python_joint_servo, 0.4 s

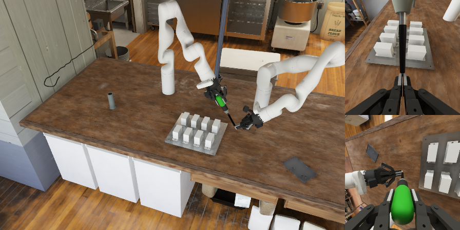R joints 31 28 -13 86 -23 51 -31, 419 128 271, -4 50 -87, -3 -87 -50, 34. L joints -61 56 -56 122 -8 31 108, 409 246 113, 7 -75 -66, -100 -9 0, 1. Camera 1689 368 1190, -72 -30 -62, -36 93 -3
right.servo_j([0.541, 0.483, -0.221, 1.498, -0.403, 0.882, -0.534])
right.gripper.move(0.034)
left.servo_j([-1.070, 0.976, -0.985, 2.127, -0.140, 0.545, 1.889])
left.gripper.move(0.001)

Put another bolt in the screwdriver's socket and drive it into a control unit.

right.servo_j([0.541, 0.482, -0.222, 1.499, -0.403, 0.879, -0.533])
right.gripper.move(0.025)
left.gripper.move(0.015)
